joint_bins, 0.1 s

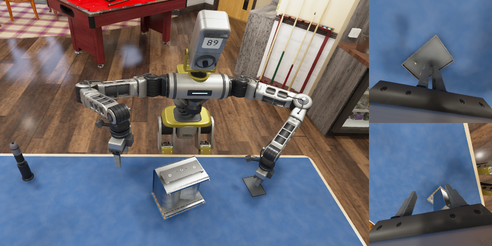R joints 105 70 -87 104 -81 104 -38, 405 -352 1023, 1 0 -100, -95 30 0, 72. L joints 96 59 -124 109 -96 63 95, 394 288 788, 0 0 -100, -71 70 0, 10. Torso joints 371. Base. Camera 1084 -290 1759, -75 18 -63, 15 98 11

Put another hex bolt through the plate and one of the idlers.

128 128 128 128 128 128 128 165 126 128 128 127 127 126 128 23 128 128 128 128
